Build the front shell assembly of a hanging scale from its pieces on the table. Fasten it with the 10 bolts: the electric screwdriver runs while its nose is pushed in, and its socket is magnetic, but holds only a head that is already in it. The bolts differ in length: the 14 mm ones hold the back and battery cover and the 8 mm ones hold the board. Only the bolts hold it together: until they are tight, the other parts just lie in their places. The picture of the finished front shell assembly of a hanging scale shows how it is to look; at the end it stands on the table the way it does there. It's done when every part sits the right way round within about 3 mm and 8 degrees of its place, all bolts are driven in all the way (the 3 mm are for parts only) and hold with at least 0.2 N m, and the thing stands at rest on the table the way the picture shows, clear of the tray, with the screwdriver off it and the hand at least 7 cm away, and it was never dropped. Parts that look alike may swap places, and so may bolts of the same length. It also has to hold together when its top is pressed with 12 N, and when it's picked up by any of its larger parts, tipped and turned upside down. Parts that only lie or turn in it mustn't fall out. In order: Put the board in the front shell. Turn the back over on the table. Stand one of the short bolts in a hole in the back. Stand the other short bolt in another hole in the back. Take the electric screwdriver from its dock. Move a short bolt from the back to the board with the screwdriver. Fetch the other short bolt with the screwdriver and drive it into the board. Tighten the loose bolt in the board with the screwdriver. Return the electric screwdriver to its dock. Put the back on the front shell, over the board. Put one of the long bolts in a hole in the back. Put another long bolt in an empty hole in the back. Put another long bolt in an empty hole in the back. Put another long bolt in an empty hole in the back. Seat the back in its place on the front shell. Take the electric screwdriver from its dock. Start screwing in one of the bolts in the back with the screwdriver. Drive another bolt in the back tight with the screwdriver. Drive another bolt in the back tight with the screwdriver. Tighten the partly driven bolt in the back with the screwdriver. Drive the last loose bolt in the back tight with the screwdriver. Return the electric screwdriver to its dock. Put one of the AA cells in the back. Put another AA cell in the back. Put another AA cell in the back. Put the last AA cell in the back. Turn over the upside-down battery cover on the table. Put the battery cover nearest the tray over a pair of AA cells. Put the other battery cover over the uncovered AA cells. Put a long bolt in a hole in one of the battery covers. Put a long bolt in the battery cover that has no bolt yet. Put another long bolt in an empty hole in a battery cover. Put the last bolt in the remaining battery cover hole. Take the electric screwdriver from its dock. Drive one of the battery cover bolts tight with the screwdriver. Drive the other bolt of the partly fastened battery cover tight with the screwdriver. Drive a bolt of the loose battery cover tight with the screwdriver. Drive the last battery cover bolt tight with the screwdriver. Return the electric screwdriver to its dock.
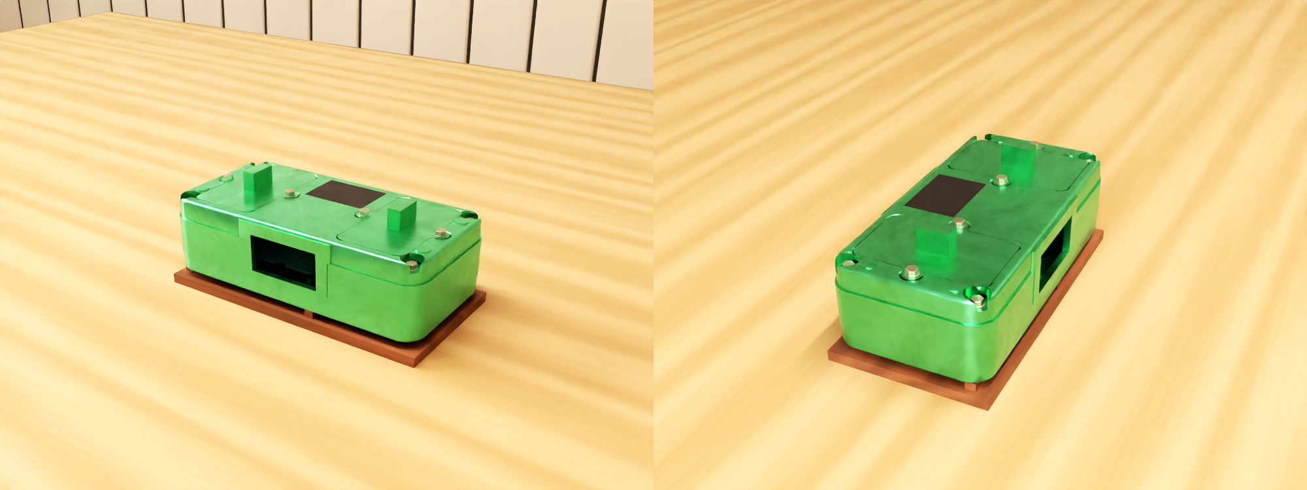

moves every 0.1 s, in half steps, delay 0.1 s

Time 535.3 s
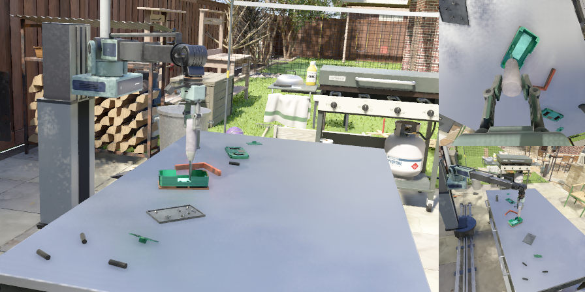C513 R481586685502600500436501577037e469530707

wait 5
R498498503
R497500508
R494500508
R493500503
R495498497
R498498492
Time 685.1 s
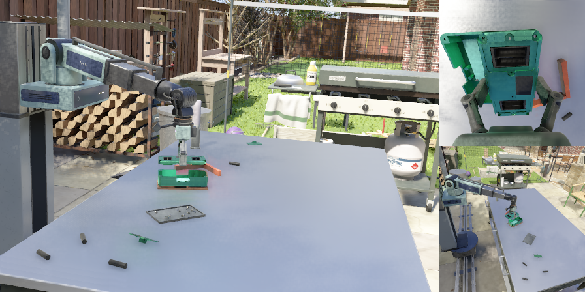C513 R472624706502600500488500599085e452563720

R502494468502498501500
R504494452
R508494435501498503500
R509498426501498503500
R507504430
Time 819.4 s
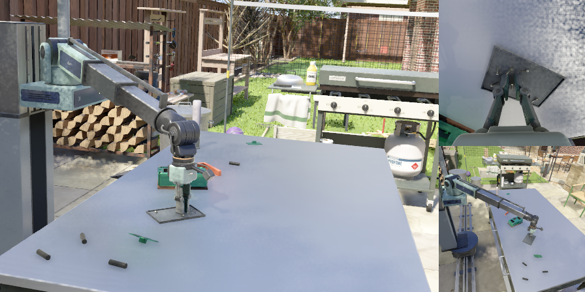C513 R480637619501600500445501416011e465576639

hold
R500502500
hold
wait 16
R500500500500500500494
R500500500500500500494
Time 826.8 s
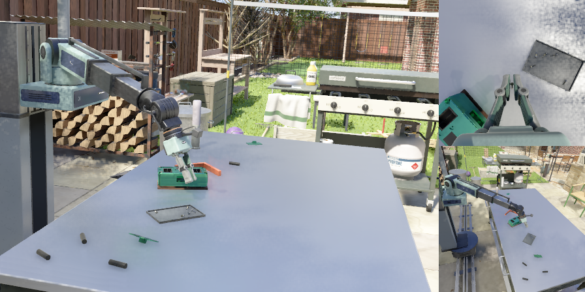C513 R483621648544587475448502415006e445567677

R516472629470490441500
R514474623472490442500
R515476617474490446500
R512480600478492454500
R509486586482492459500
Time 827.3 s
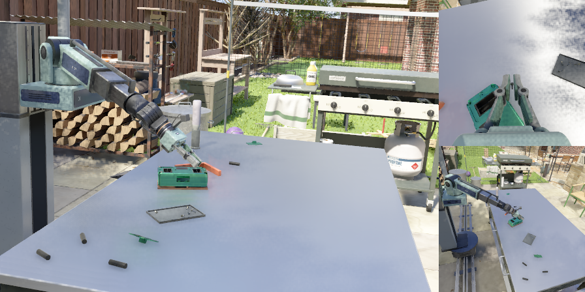C513 R486615674575556464455503411006e429575709

R507490575486494464500
R508492570486494467500
R509494569487494469500
R508496566487494469500
R507500561489494471500
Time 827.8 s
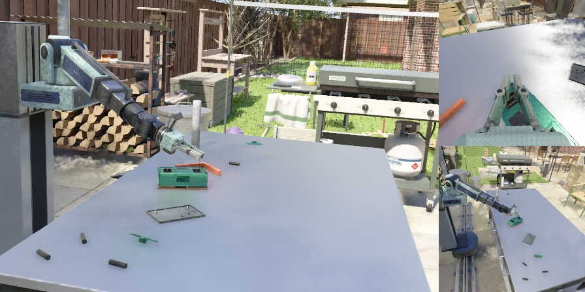C513 R488613690587533463460504408006e422585725

R506506552489496473500
R504514541492496480500
R502522526495498487500
R503528514
R501530506
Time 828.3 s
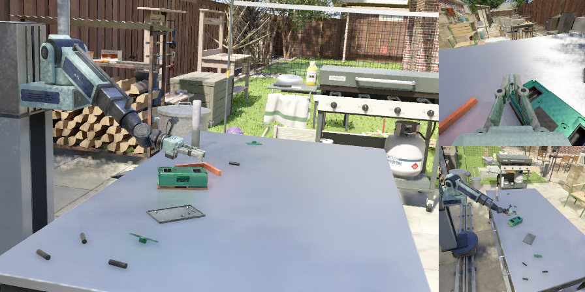C513 R489616699592517465463505407006e420595734

R502524501
R500518500
R498512499
hold
hold
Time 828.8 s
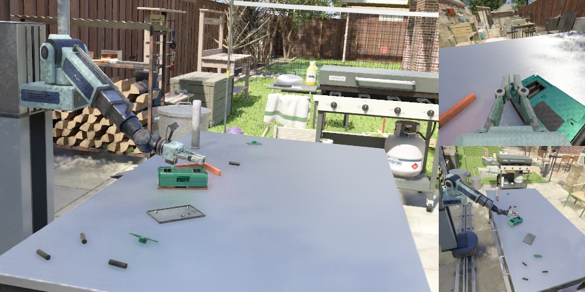C513 R489621700592516465464505407006e420599734

hold
hold
hold
hold
hold
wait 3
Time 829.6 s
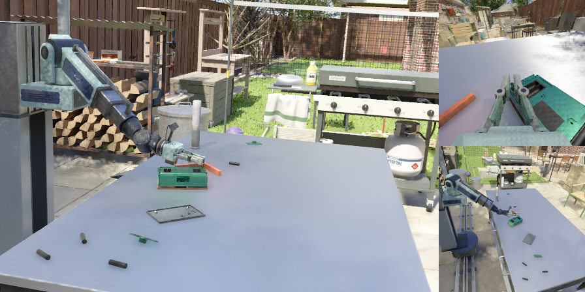C513 R489621700592517465464505407006e420600734

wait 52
R502500501
R502502501
R504504501
R504506501
R503506502
R502504501
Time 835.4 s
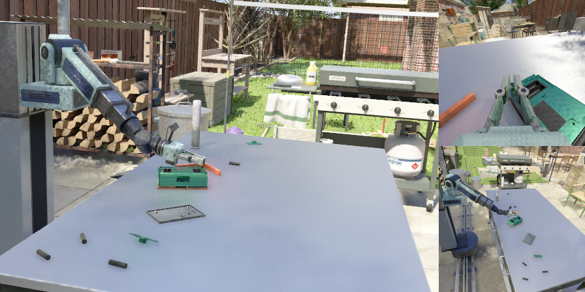C513 R489621700592517465464505407006e421600734

R502504501
hold
R501504498
hold
R501504498
hold
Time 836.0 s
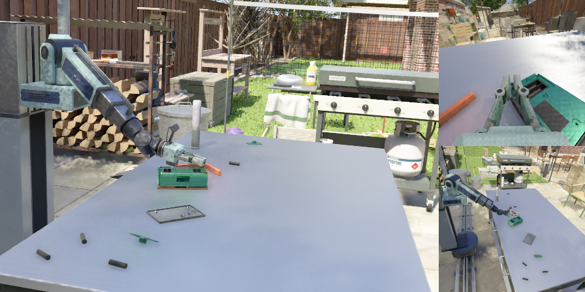C513 R489622700592516465464505407006e421601734

R500500500
R500500500500500500500
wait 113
R501498498
hold
R501498496
R500498493
R500500493
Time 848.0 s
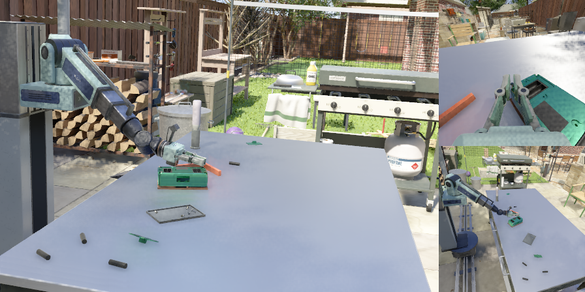C513 R489622700592516465464505407006e421601734

R499502494
hold
R500504500
hold
R502504501
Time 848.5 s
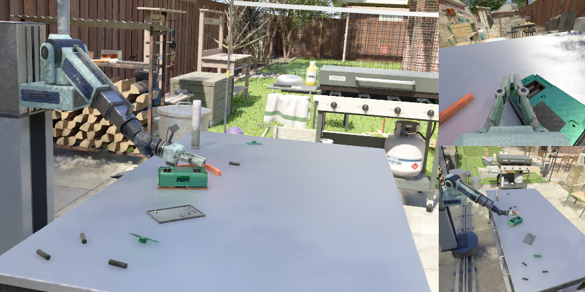C513 R489622699592516465464505407006e421601733

hold
R500504500
hold
R498504499
R500504500
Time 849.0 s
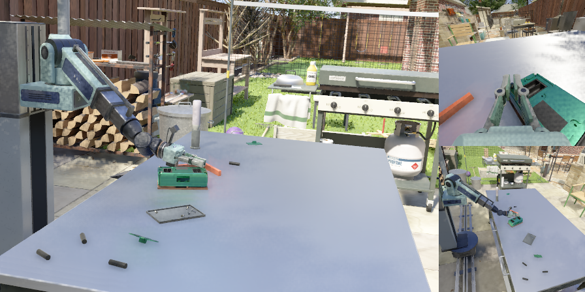C513 R489623699592516465464505407006e421602733

hold
hold
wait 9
R500500500500500500505
hold
hold
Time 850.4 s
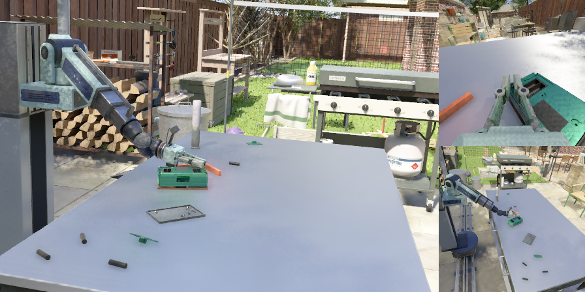C513 R489623699592516465464505407007e421602733

hold
hold
hold
hold
hold
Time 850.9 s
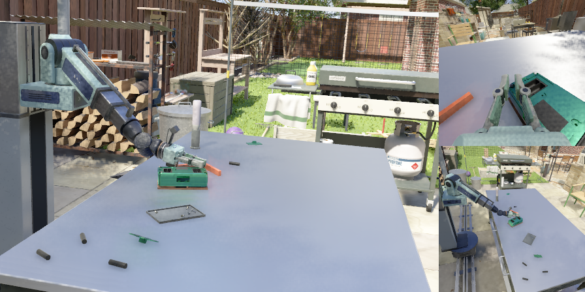C513 R489623699592516465464505407011e421602733

hold
hold
hold
hold
hold
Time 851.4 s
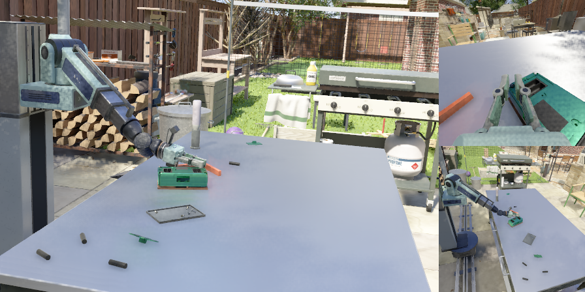C513 R489623699592516465464505407011e421602733

hold
hold
hold
hold
hold
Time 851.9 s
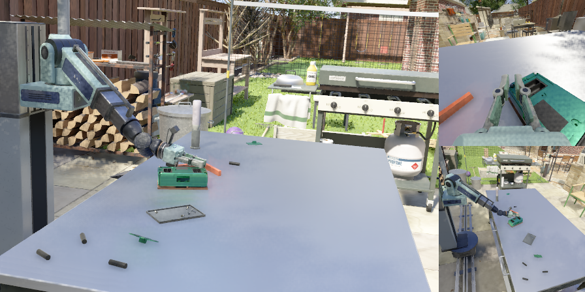C513 R489623699592516465464505407011e421602733

hold
hold
hold
hold
hold
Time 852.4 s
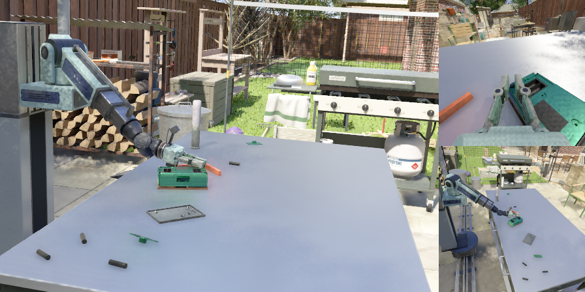C513 R489623699592516465464505407011e421602733

hold
hold
hold
hold
hold
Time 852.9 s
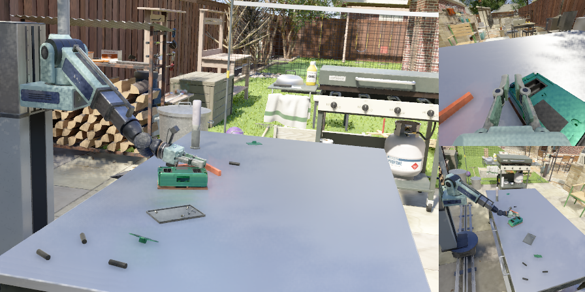C513 R489623699592516465464505407011e421602733

hold
hold
hold
hold
hold
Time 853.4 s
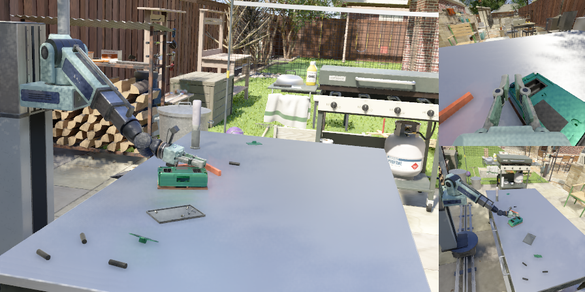C513 R489623699592516465464505407011e421602733

hold
hold
hold
hold
hold
hold
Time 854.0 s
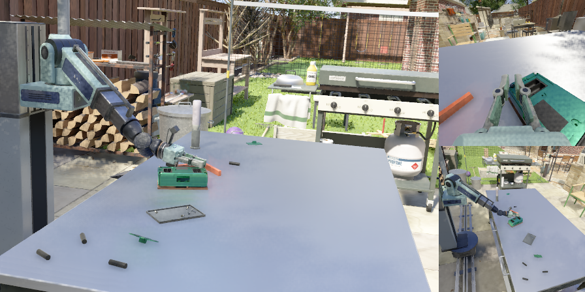C513 R489623699592516465464505407011e421602733

hold
hold
hold
hold
hold
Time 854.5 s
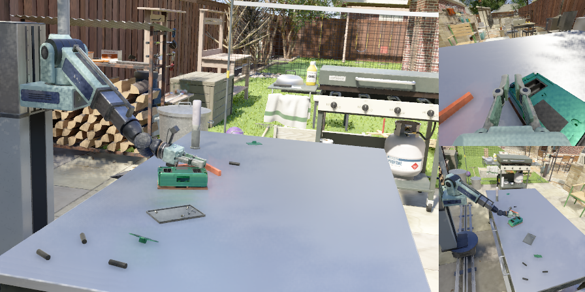C513 R489623699592516465464505407011e421602733

hold
hold
hold
hold
hold
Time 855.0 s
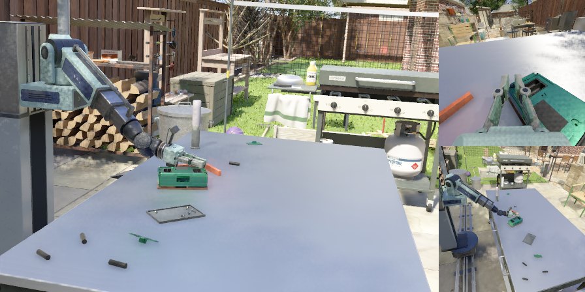C513 R489623699592516465464505407011e421602733

hold
hold
hold
hold
hold
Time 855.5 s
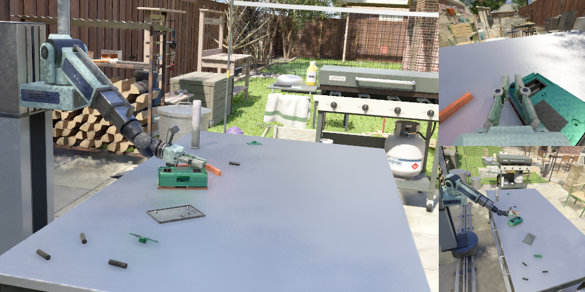C513 R489623699592516465464505407011e421602733

hold
hold
hold
hold
hold
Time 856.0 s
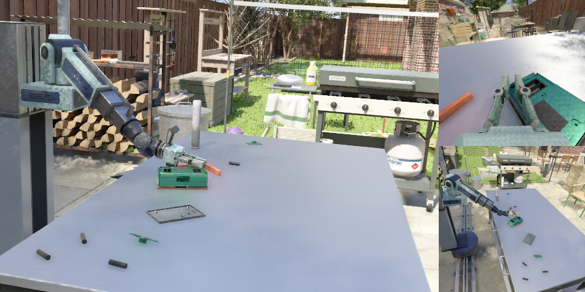C513 R489623699592516465464505407011e421602733

hold
hold
hold
hold
hold
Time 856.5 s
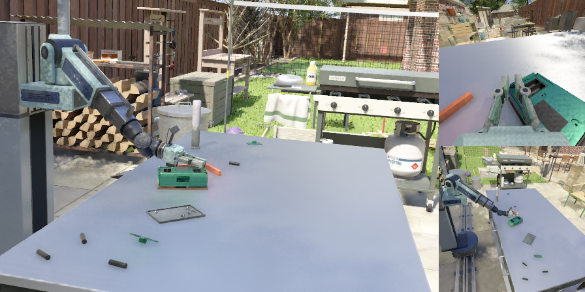C513 R489623699592516465464505407011e421602733

R500494500
R500486500
R498474499
R498464496
R495464487503502507500
R491472474504504512500
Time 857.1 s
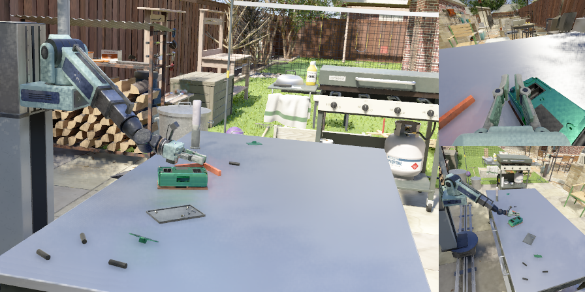C513 R489619698592516465464505407011e421599733

R484482460507506519500
R478492447510508524500
R475498437513508528500
R475504433511508529500
R475508433513510531500
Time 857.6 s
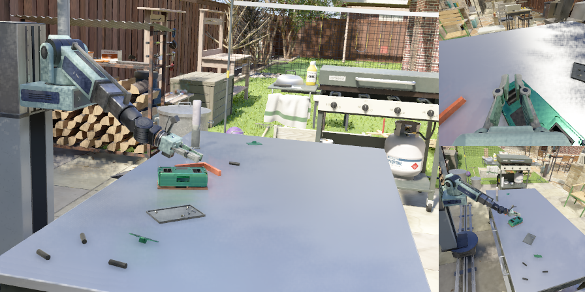C513 R486616689587532463459504409011e420589727

R474510432513510531500
R472512428515510532500
R467516417517512536500
R463522408521514541500
R457524396525516546500
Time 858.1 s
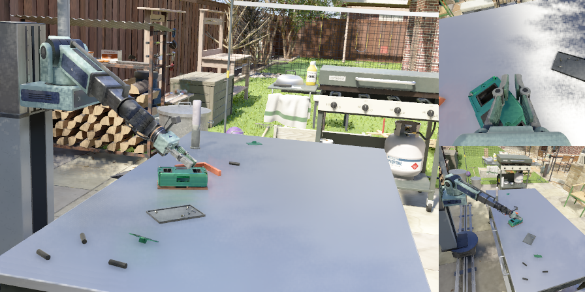C513 R481617674575554462453504412011e422580715

R452526388529516551500
R448526380529518553500
R447526378532518553500
R447524378533518551500
R451524380536516551500
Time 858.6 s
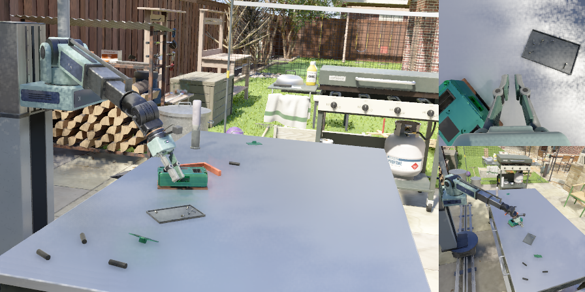C513 R471623650547583469442503418011e429572690

R453522384534516550500
R456522390534514547500
R460520403531514540500
R466518419526512532500
R474514439522508525500
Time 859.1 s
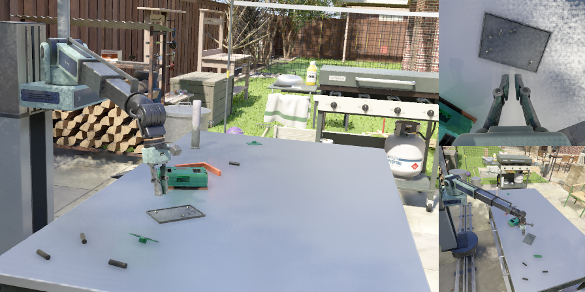C513 R462628627515598488434501425011e440568657

R481510453517506518500
R486506467513504513500
R492504476508504510500
R494504484506502506500
R497502491504502505500
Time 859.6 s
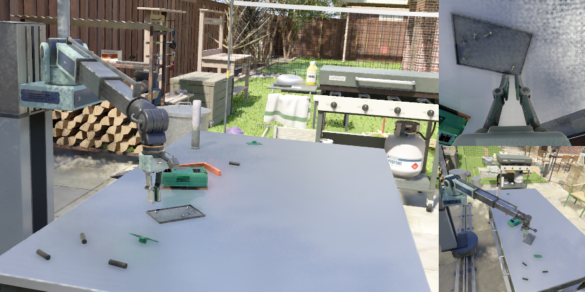C513 R459630618503600498430501428011e444569640

R498502496
hold
hold
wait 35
R502502497
R508504491
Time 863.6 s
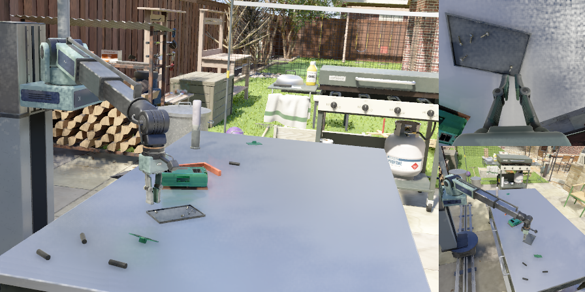C513 R458630617501600499430500429011e445569638

R517510485
R526516479500498500500
R525522481
R517524485
R507526493
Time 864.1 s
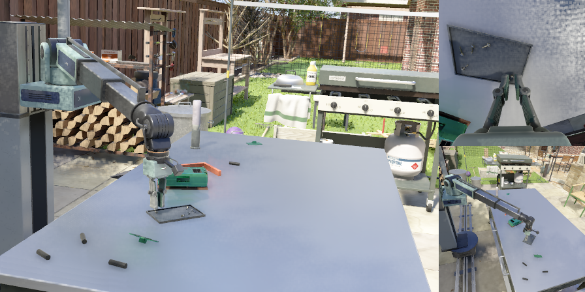C513 R462633614501600499430500428011e448572635

R502524497
R501520498
R500512500
R500508500
hold
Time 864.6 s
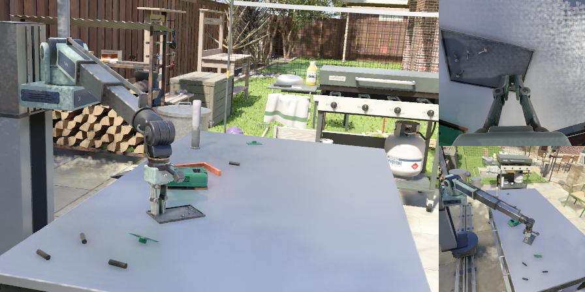C513 R463637613501600499431500428011e450576634

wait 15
R500502500500500500494
R500502500500500500494
R500502500500500500494
hold
hold
hold
hold
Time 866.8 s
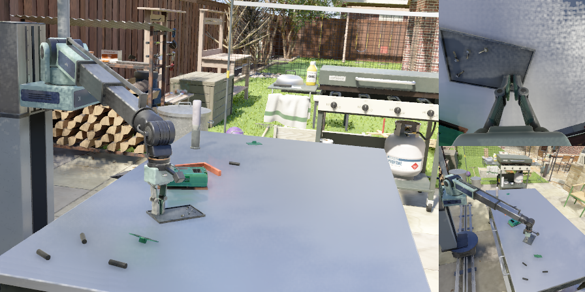C513 R463637613501600499431500428006e450576634

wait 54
R500498500
R500496500500498500500
R500496500500494500500
R502496501500488500500
R502498501500480500500
R502498501500476500500
R502500501500474500500
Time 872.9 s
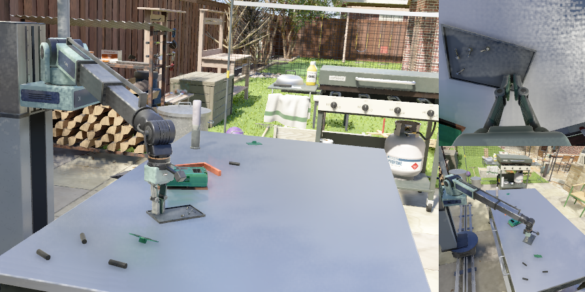C513 R463637614501600499435500424006e450575634

R502500501500476500500
R502500501500480500500
R501500503500484500500
R499502502500488500500
R500502500500492500500
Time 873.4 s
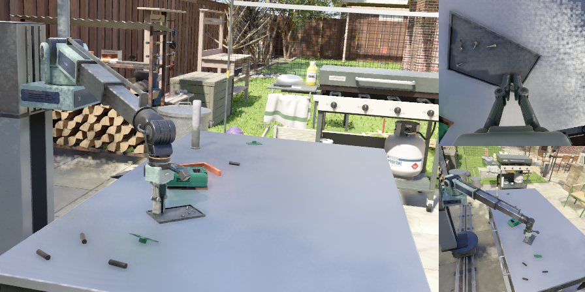C513 R463636614501600499448500415006e450575635

R500504500
R500504500500498500505
hold
hold
hold
